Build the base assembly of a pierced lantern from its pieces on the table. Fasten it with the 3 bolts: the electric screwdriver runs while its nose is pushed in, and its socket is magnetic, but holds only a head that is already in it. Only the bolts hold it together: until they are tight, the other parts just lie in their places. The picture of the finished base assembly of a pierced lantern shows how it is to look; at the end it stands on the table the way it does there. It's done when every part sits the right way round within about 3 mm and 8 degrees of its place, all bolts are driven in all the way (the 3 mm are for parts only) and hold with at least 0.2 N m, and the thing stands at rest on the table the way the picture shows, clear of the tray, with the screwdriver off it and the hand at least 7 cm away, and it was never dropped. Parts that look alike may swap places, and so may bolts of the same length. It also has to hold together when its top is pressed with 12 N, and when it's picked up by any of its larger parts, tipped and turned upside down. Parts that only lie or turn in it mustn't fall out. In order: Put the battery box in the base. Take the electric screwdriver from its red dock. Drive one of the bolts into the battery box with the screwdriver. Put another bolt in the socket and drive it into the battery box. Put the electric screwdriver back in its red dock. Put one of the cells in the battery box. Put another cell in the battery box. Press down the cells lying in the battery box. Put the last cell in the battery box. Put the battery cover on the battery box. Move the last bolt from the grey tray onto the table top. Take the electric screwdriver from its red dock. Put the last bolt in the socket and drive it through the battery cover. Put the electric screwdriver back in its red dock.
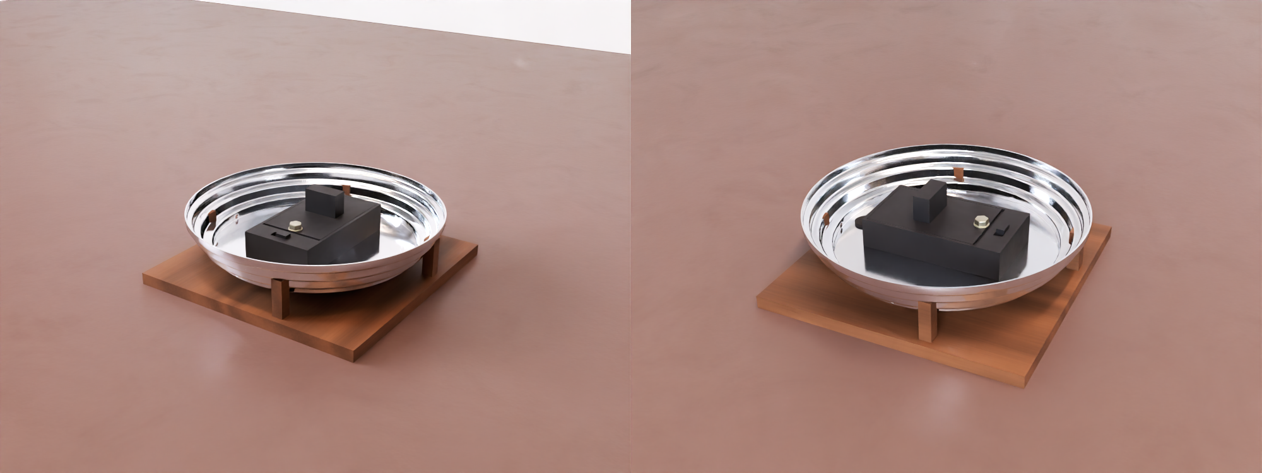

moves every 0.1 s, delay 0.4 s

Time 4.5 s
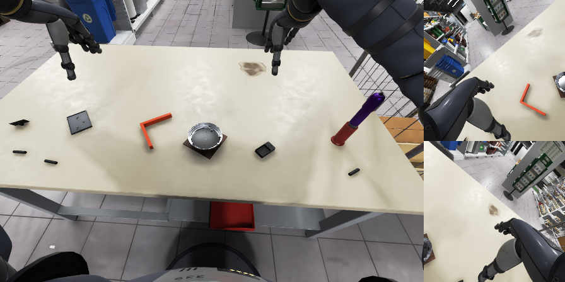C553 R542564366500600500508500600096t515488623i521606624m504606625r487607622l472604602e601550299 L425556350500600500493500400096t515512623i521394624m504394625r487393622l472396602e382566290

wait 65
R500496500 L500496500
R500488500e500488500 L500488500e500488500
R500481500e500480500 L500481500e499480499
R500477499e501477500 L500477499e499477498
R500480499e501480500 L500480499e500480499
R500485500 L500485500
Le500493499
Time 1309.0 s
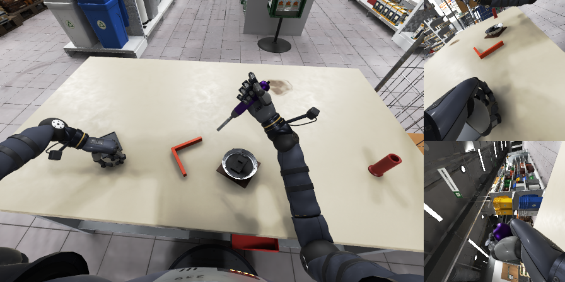C553 R523572353430429498492504600000t534560606i519536572m506535571r491532564l479531561e567630254 L408652333506598479405500469000t518464605i518441607m506457573r490460565l479461559e372580266

Lt500498500m500500497r500500497l500500498
Li500501500m500500497l500500498
Lt500498500r500499498
Lm500499498l500499499
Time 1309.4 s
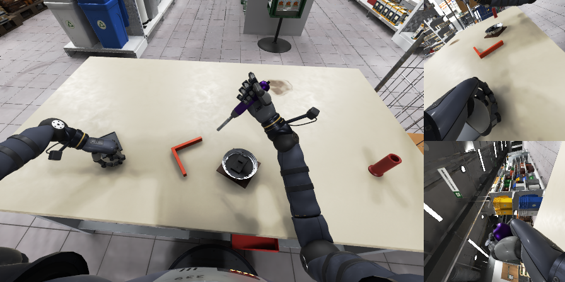C553 R523572353430429498492504600000t534560605i519536572m506535571r491532564l478531561e567630254 L407652333506598479405499469000t518462604i519444606m506457568r490460561l479460555e372580266

Ll500499499
Lr499499499
Lr499499499l500499499
hold
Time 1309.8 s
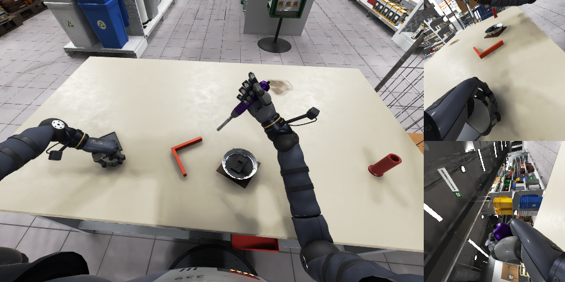C553 R523572353430429498492505600000t534560605i519536572m506535571r491532564l478531561e567630254 L407652333506598479405499469000t518461604i519445606m507457566r490460559l479460553e372580266

Ri502508479 Lr500499499
L501502499
L500501499
hold
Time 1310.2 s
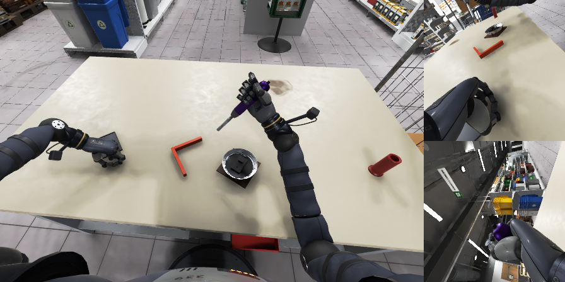C553 R523572353430429498492504600000t534560605i519536572m506535571r491532564l478531561e567630254 L407652333506598479405499469000t518461604i519445606m507456565r490458558l478459552e372580266

L500500499t500499500i500501500
Ri501508479
L501499500t500499500
Rm500508480 L501497500t500499500i500501500
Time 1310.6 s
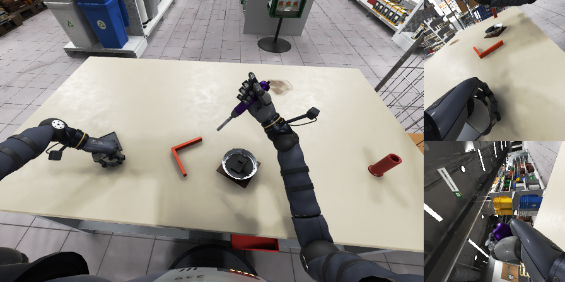C553 R523572353430429498492505600000t534560605i520536572m506535571r491532564l478531561e567630254 L407652333506598479405499469000t518461604i519445606m507456565r490458557l478459552e372580266

L500495500
L499494500t500499500
L500493500
L501493500i500502500
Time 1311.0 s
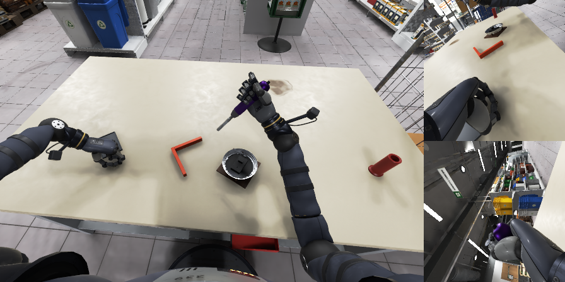C553 R523572353430429498492505600000t534560605i520536572m506535571r491532564l478531561e567630254 L408652333506597478405499469000t518460604i519446606m507456565r490458557l478459552e372580265

Rr499509488 Lt500498500
hold
hold
Lt500497499i500503499
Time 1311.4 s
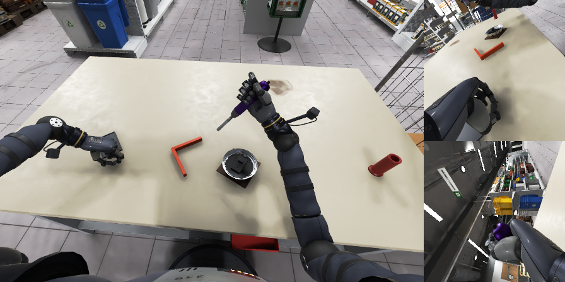C553 R523572353430429498492505600000t534560605i520536572m505535571r491532564l478531561e567630254 L408650333506597478405499469000t518460605i519446606m507456565r490458557l478459552e371579265

hold
hold
hold
Rm501508480 Li501503498
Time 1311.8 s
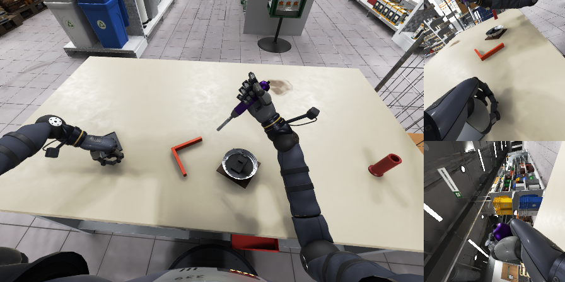C553 R523572353430429498492505600000t534560605i520536572m505535571r491532564l478531561e567630254 L408649333506597478405499469000t518459605i519446607m507456565r490458557l478459552e371579265

hold
Rl500511489
hold
hold
hold
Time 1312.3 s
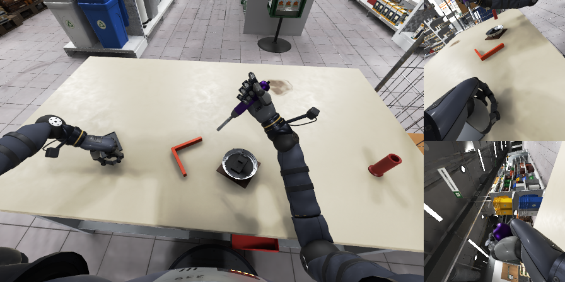C553 R523572353430429498492505600000t534560605i520536572m505535571r491532564l478531561e567630254 L408649333506597478405499469000t518459606i519446607m507456565r490458557l478459552e371579265

Rl499510489
hold
hold
hold
Ri501508479
Rl500509489
hold
Rr500509489
hold
hold
hold
Rl499509489
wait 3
Lt501497499
hold
hold
Rl500510489
hold
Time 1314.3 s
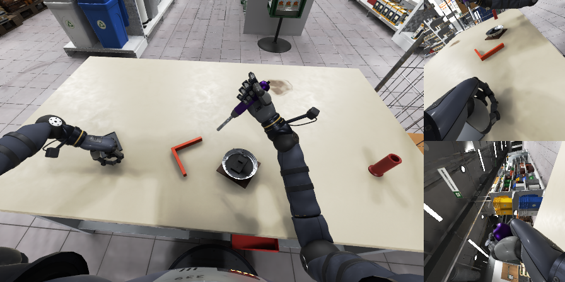C553 R523572353430429498492505600000t534560605i520536572m506535571r491532564l478531561e567630254 L408649333506597478405499469000t518459606i519446607m507456565r490458557l478459552e371579265

Rm500508480
hold
hold
hold
hold
Rr499509488
hold
hold
hold
hold
Rm501508480r500509488
hold
hold
hold
Rl499509489
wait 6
Lt501497498
hold
hold
Rl500510489
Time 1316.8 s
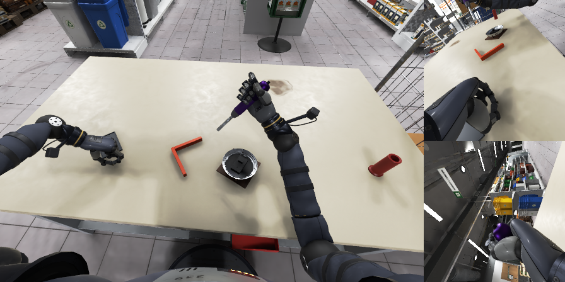C553 R523572353430429498492505600000t534560605i520536572m506535571r491532564l478531561e567630254 L408649333506597478405499469000t518459606i519446607m507456565r490458557l478459552e371579265

hold
hold
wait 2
Rl500509489
hold
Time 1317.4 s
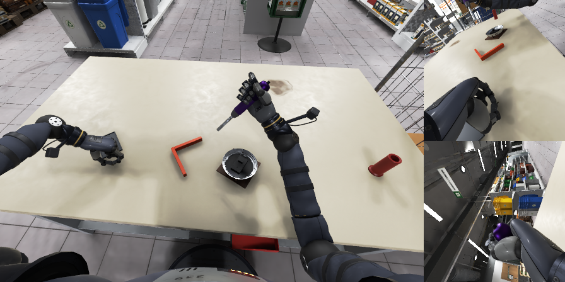C553 R523572353430429498492505600000t534560605i520536572m506535571r491532564l478531561e567630254 L408649333506597478405499469000t518459606i519446607m507456565r490458557l478459552e371579265

hold
Rr499509488
hold
Li500503499
Rm500508480
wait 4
L500499500
L502494497499499500500
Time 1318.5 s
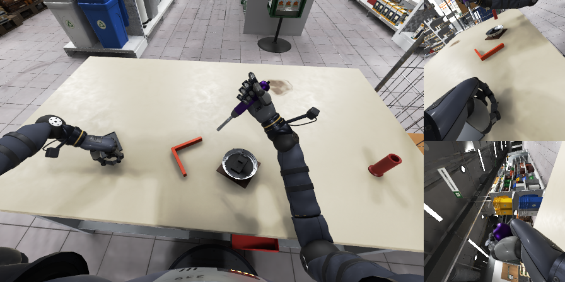C553 R523572353430429498492505600000t534560605i520536572m505535571r491532564l478531561e567630254 L408649333506597478405499469000t518459606i519446607m507456565r490458557l478459552e371579265

L506488494499498500500
L511479489498496499500
L516472483496493498500
Rm501508480 L524468480495490497500
L531467480494488496500
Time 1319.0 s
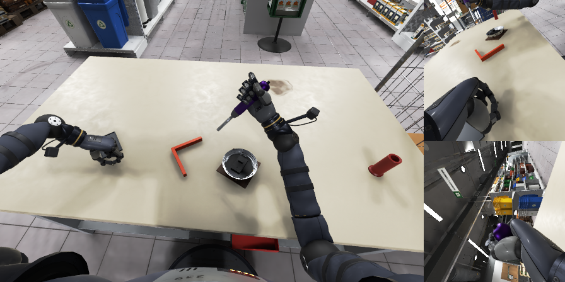C553 R523572353430429498492505600000t534560605i520536572m505535571r491532564l478531561e567630254 L409647332507597478405499468000t518459606i519446607m507456565r490458557l478459552e370577264

L536469483494486495500
Rr500509488 L540472486494485493500
L544476489494484491500
Rl499508489 L547480492494484491500
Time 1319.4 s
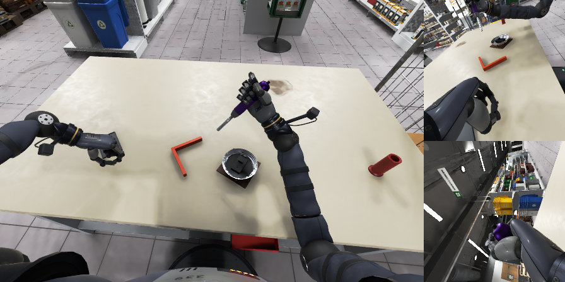C553 R523572353430429497492504600000t534560605i520536572m505535571r491532564l478531561e567630254 L419633324514595473411500455000t518459606i519446607m507456565r490458557l478459552e365568257

L549486498494483489500
L550491503494482487500
Rl500509489 L548494507493482486500
L546496510493482485500
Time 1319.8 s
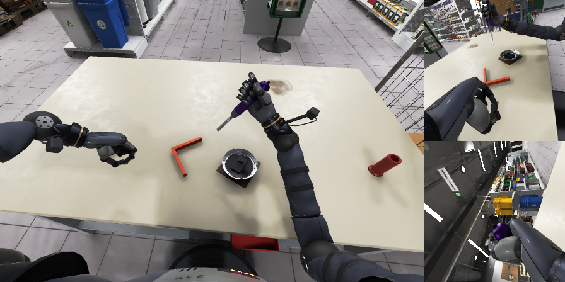C553 R523572353430429497492504600000t534560605i520536572m506535571r491532564l478531561e567630254 L439623319531590469424504435000t518459606i519446607m507456565r490458557l478459552e364563254

L545500514493481484500e509522516
L544504518493480483500
L543507521493480482500
L543509522492481481500e523545513
